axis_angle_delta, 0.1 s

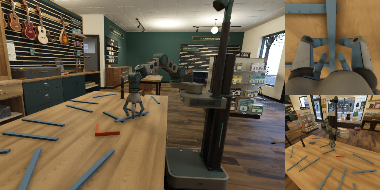R 556 278 34, 0 0 -100, -2 100 0, 56, tips 0 -37 157, 37 0 158, 0 38 158, -38 0 158. Base. Camera 474 1295 398, 2 -98 -21, -100 -3 4

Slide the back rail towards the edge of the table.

position: 0.0 -0.2 -0.7; rotation: 0.66 -0.52 -0.55 0.1; gripper: 5.6; thumb: 0.0 0.0 -0.1; index: 0.0 0.0 0.0; middle: 0.0 0.0 0.0; ring: 0.0 0.0 0.0
